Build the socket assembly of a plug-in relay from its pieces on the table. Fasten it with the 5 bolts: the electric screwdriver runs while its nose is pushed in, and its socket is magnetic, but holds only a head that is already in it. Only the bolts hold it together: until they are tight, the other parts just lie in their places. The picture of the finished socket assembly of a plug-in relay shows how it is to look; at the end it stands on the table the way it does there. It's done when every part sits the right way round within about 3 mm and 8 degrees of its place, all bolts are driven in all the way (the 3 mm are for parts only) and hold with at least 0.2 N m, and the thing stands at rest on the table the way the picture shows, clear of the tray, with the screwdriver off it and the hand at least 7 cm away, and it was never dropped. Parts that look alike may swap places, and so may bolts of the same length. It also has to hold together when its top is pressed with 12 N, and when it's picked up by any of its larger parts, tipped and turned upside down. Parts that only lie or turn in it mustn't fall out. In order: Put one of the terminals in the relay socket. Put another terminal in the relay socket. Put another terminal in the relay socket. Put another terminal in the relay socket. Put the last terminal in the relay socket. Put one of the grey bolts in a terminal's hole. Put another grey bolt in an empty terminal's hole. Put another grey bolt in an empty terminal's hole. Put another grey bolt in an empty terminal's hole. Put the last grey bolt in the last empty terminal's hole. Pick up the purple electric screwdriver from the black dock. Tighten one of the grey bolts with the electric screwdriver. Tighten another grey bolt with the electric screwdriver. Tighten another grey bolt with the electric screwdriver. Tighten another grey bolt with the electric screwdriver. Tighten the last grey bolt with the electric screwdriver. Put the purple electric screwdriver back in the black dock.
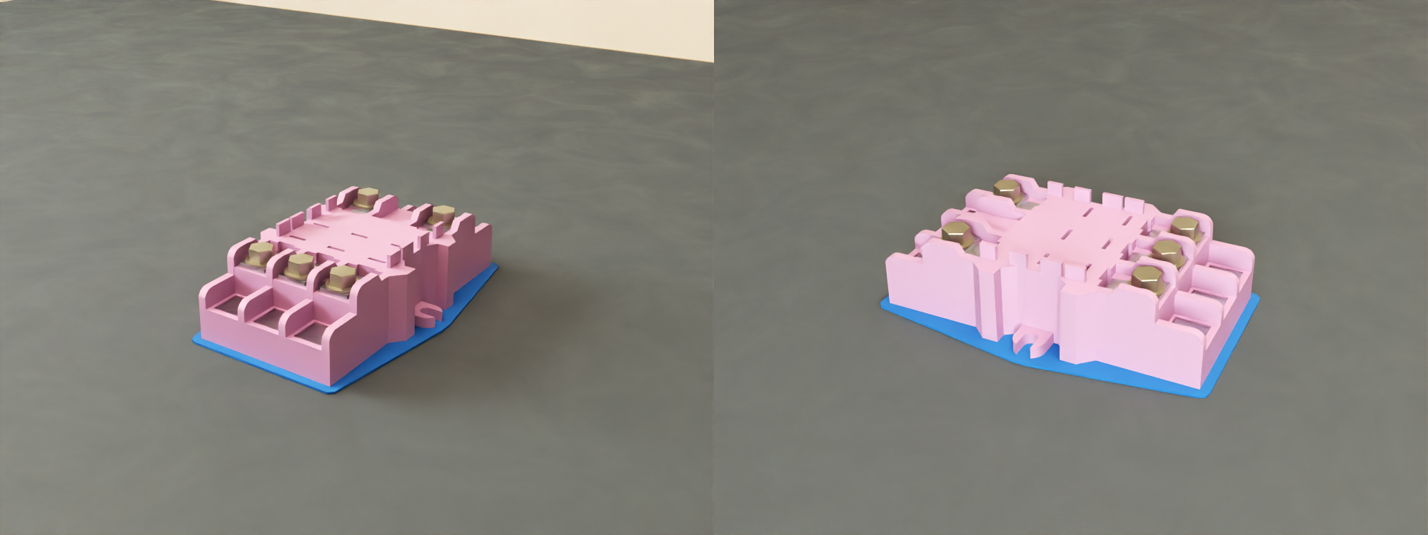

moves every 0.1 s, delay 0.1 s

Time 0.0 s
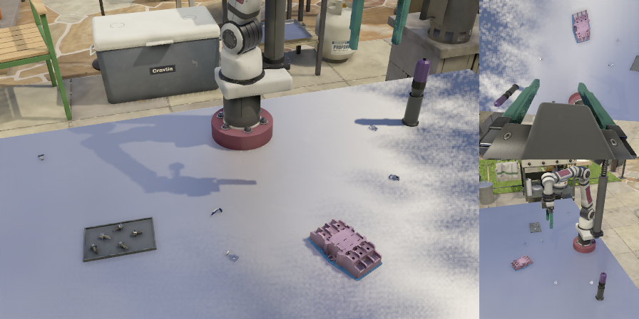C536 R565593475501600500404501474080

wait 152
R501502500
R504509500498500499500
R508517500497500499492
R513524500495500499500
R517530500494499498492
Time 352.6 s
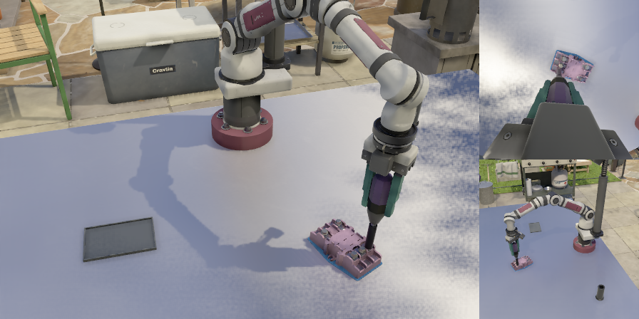C536 R562649419501600500422501562034

hold
hold
hold
hold
hold
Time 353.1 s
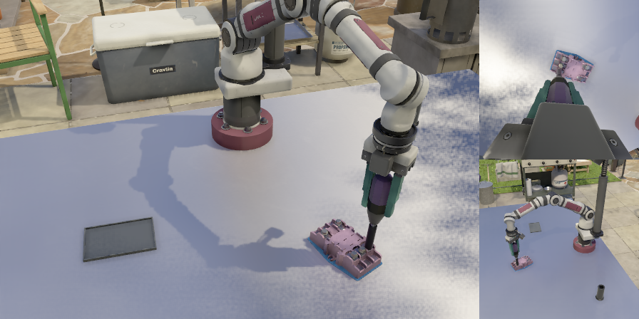C536 R562649419501600500422501562034

hold
R500503500500501500500
hold
hold
hold
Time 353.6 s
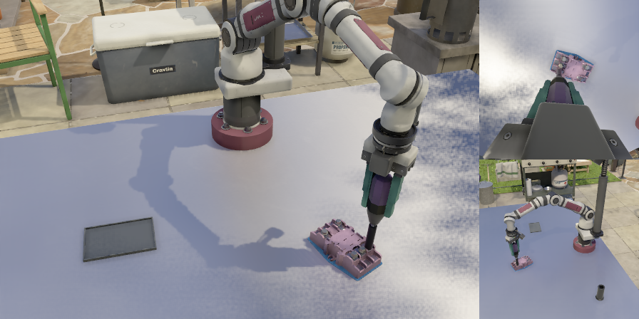C536 R562650419501600500422501562034

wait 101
R500502500
R500500500
R500496500
R500492499
R500489499
R500487499
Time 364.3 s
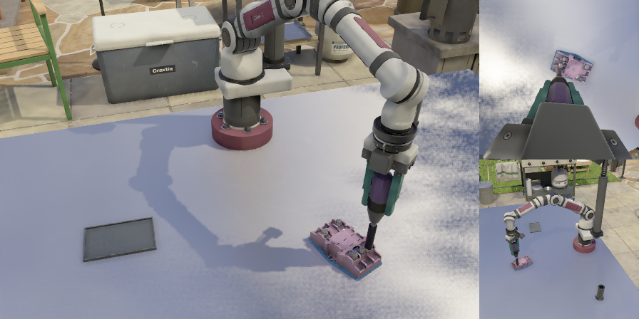C536 R562648419501600500422501562034

R499490499
R498493499499500501500
R498495498498500503500
R498496497498500505500
R497498496498500505500
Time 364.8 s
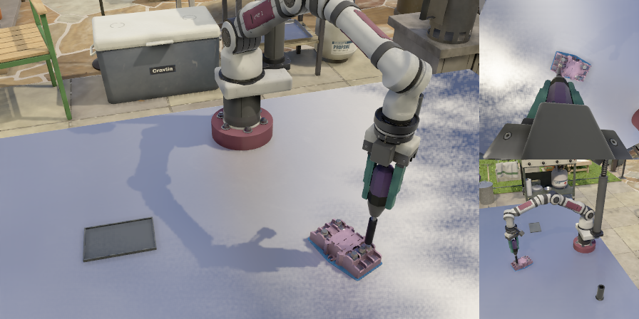C536 R562644418499600498422500562034

R498500497498500504500
R499501498499500503500
R500501499
R500501500
hold
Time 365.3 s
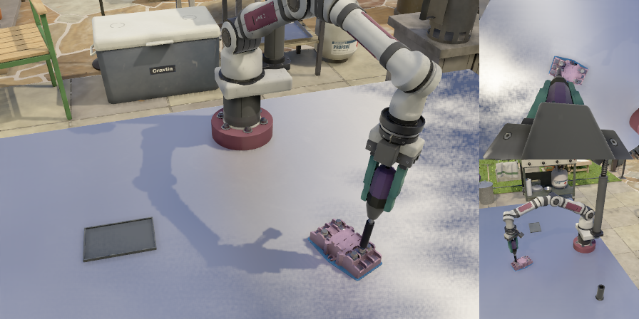C536 R561644417493600496422496562034

R500500500
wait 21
R499500500
R499501500
hold
hold
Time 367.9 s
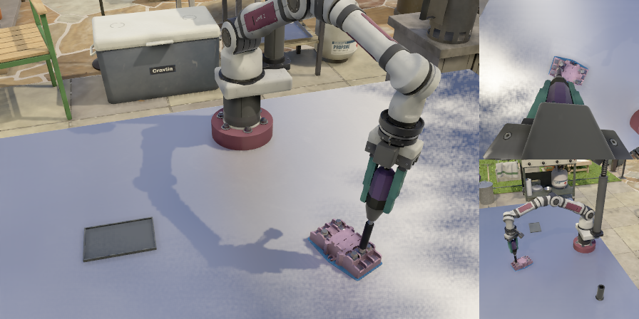C536 R560645417493600496422497562034

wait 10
R500501500
R500502500
R500503500
R500502501
R500503501
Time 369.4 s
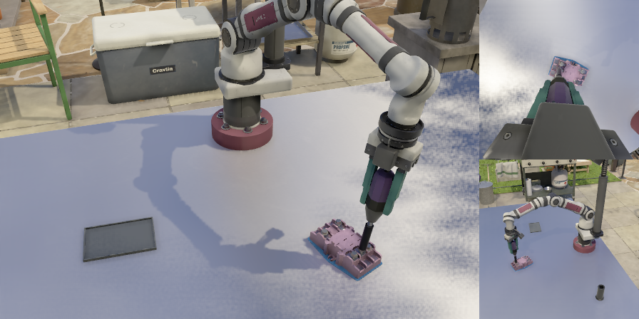C536 R560646417493600496422497562034

R500504500
R500504500500500500500
hold
hold
R499500500
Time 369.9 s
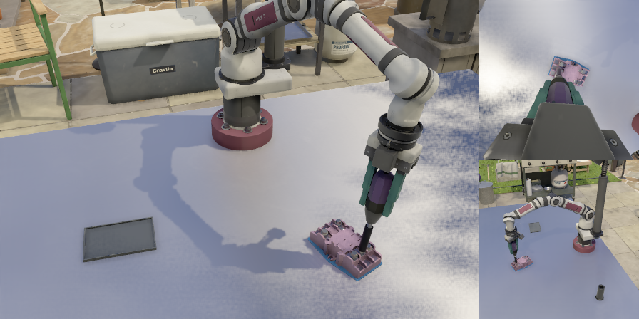C536 R560647417493600496422497563034

R497500499501500498500
R496500498502500496500
R495501498502500496500
R495501498501500496500
R496501499501500497500
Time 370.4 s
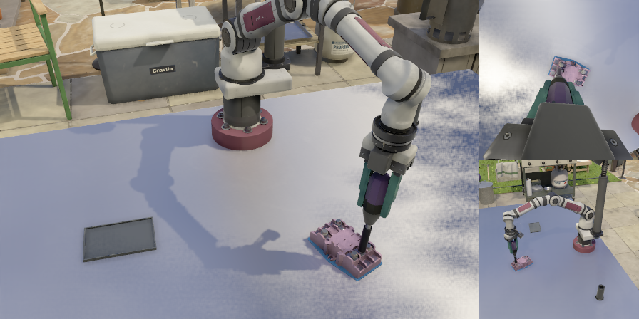C536 R559647416497600498422499562034

R497501499501501498500
R498502499501500499500
hold
R499502500500500500500
R499503500
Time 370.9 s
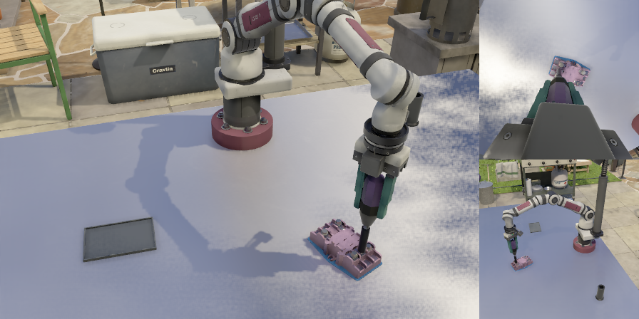C536 R558647416501600500422501562034

hold
R500503500
R500503500
hold
R500503500
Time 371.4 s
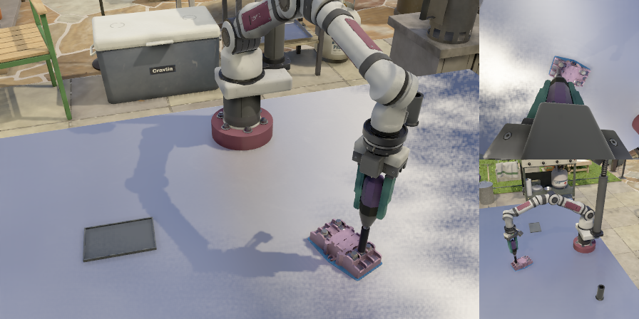C536 R558648416502600500422502563034

R500504500
hold
hold
R500504500
hold
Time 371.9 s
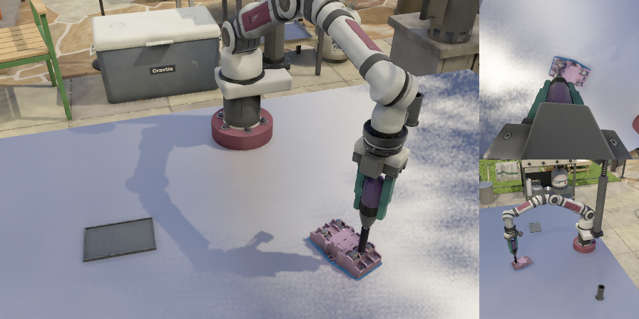C536 R558648416502600500422502563034

R500504500
R499504500
hold
R500504500
R500504500
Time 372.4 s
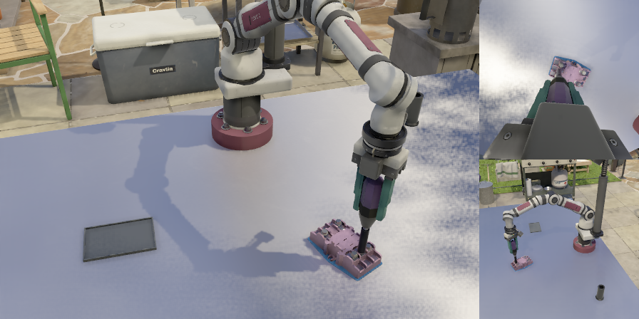C536 R558649416502600500422502563034

R500505500
hold
hold
R500505500
hold
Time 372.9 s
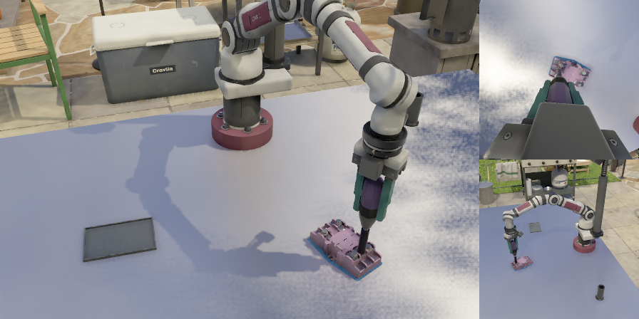C536 R558649416502600500422502563034

hold
hold
hold
hold
hold
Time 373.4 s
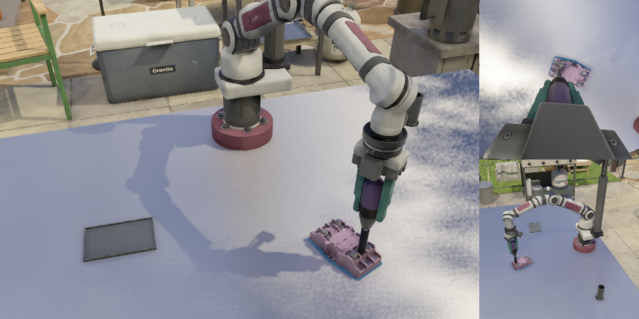C536 R558649416502600500422502563034

hold
hold
hold
hold
hold
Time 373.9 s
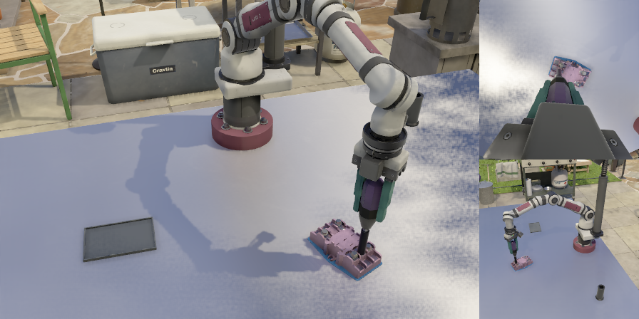C536 R558649416502600500422502563034

hold
hold
hold
hold
hold
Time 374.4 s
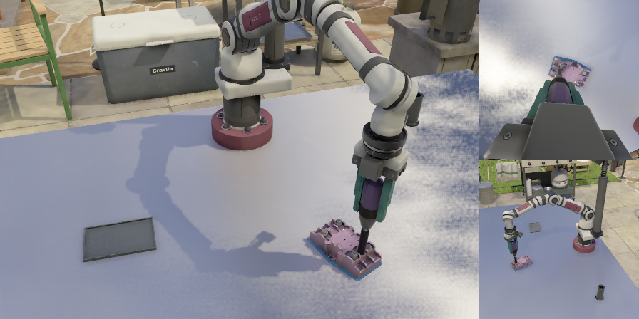C536 R558649416502600500422502563034

hold
hold
hold
hold
hold
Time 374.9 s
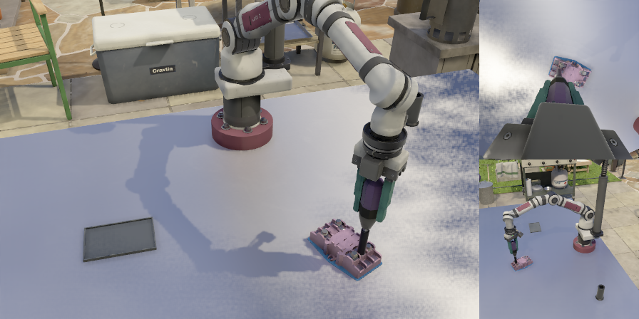C536 R558649416502600500422502563034

hold
hold
hold
hold
hold
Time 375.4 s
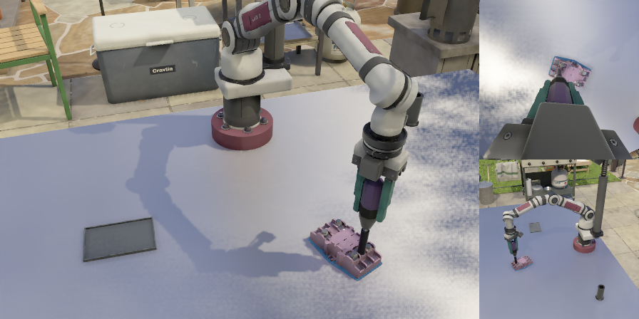C536 R558649416502600500422502563034

hold
hold
hold
hold
hold
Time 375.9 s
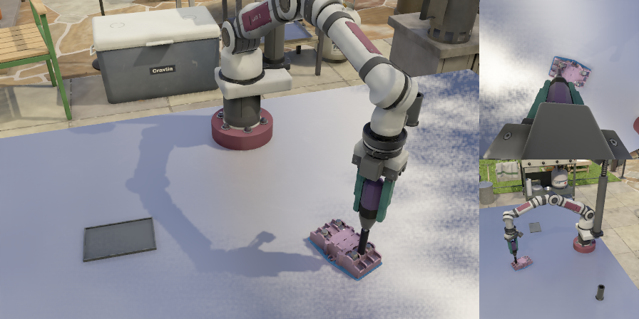C536 R558649416502600500422502563034

hold
hold
hold
hold
hold
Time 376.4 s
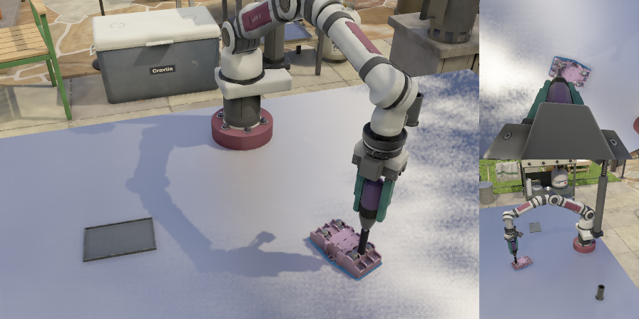C536 R558649416502600500422502563034

hold
hold
hold
hold
hold
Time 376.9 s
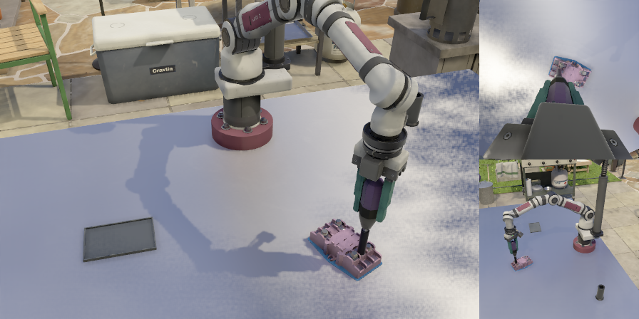C536 R558649416502600500422502563034

hold
hold
hold
hold
hold
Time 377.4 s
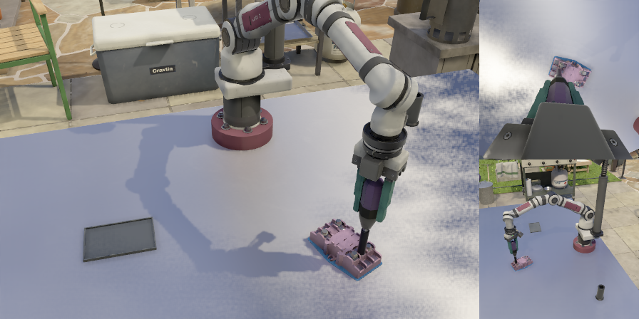C536 R558649416502600500422502563034

hold
hold
R499501500
R499497500
R499493500
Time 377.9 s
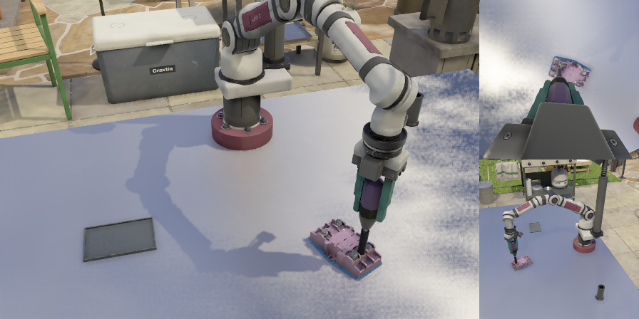C536 R558649416502600500422502563034

R499490500
R499487499
R500489500
R500492499
R497494499499500501500
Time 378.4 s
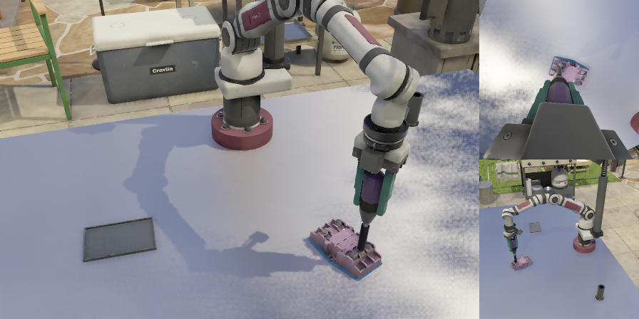C536 R557645416501600500422501563034

R494496497498500502500
R492497497497500502500
R494499497497500501500
R496501498
R498502498499500501500
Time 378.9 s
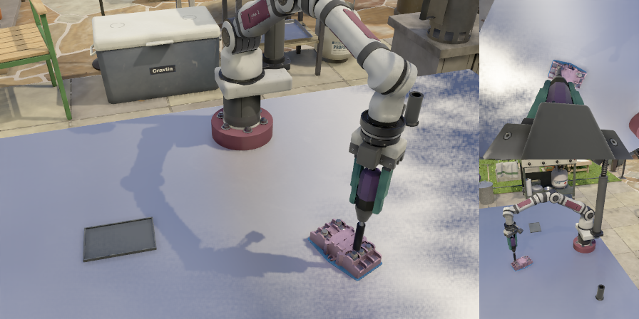C536 R555644414499600496422502563034

R498502499
hold
hold
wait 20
R501500500
R501501500
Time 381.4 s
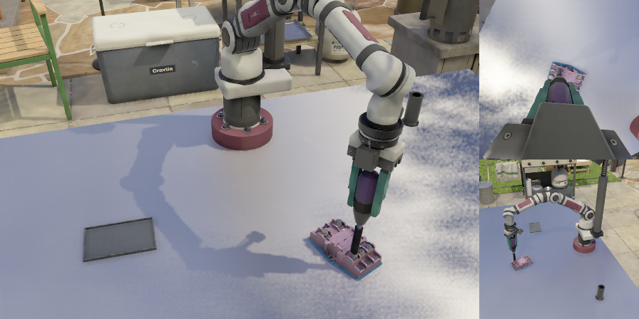C536 R554645414499600495422502563034

hold
hold
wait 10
R500500500
R500501500
R500502500
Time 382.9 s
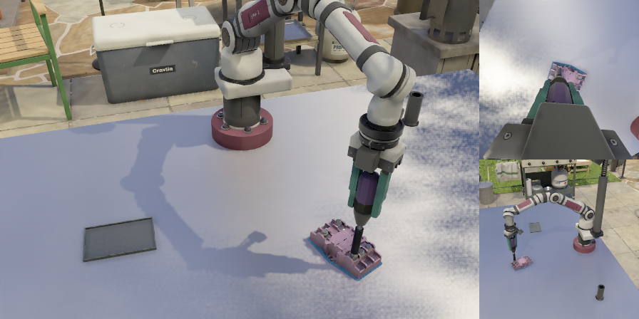C536 R554645414499600495422502563034

R500502500
R500502500
R500503500
R500504500
R500504500
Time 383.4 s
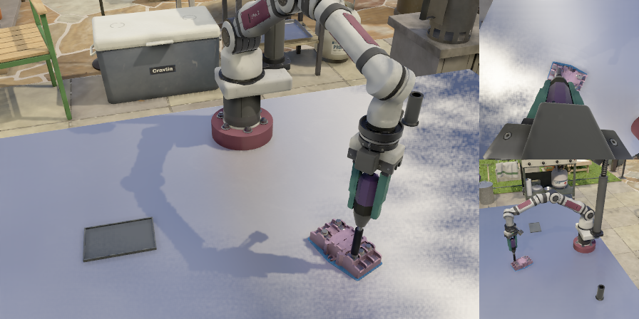C536 R554646414499600495422502563034

hold
hold
R500501500501500499500
R499501499502500499500
R499501498503500498500
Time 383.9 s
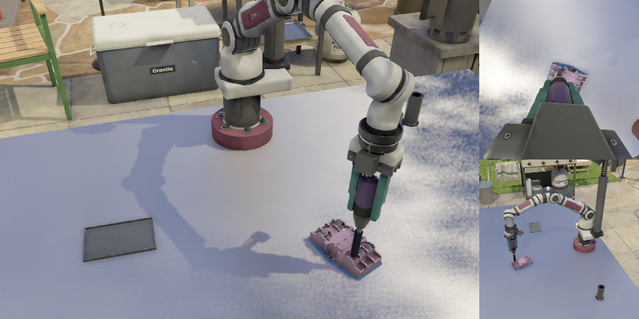C536 R554647414499600495422502563034

R498501497
R498502498502500499500
R499502498501500499500
R499502499501500500500
hold
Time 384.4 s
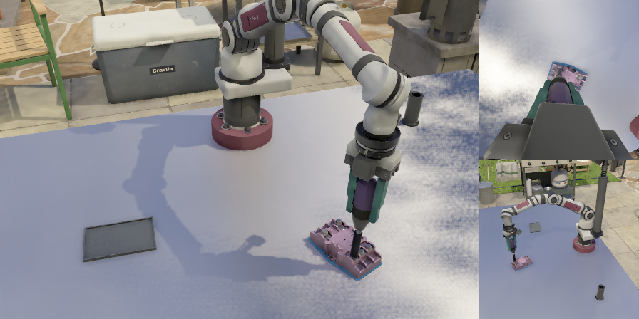C536 R554647413501600499422502563034

R500503500
R500503500
R500503500
hold
R500503500
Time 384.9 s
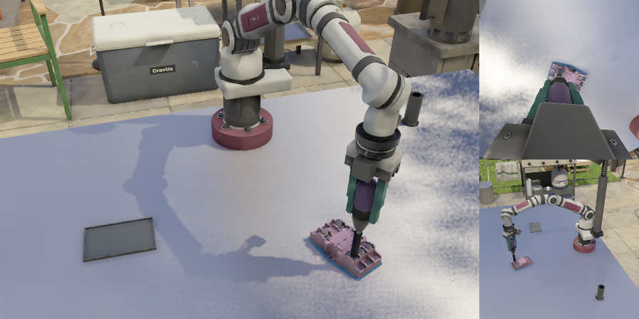C536 R554648413501600500422501563034

R500504500
hold
hold
R499504500
hold
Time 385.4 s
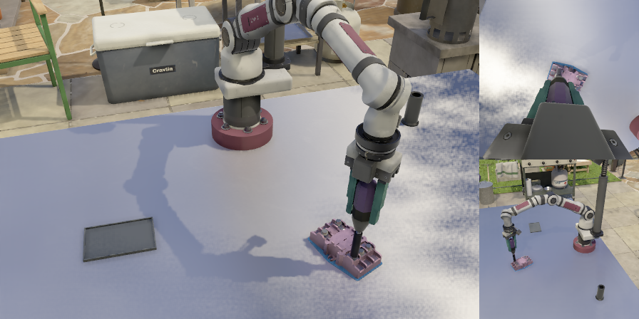C536 R554648413501600500422501563034

R500504500
R500504500
hold
R500504500
R500504500
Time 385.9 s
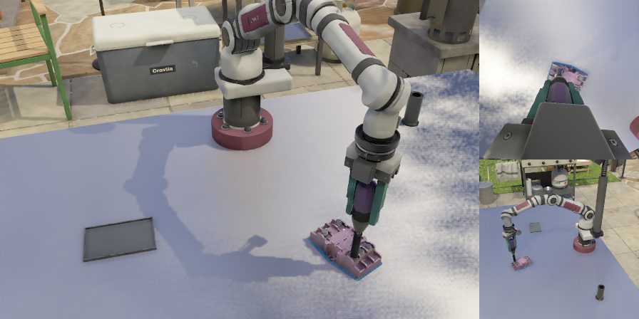C536 R554648413501600500422501563034

R500505500
hold
hold
R500505500
hold
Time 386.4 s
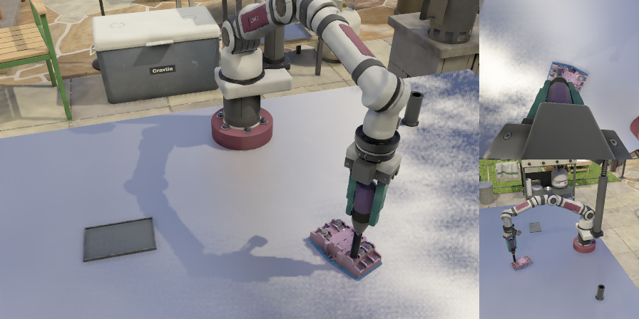C536 R554649413501600500422501563034

hold
R500505500
hold
hold
hold
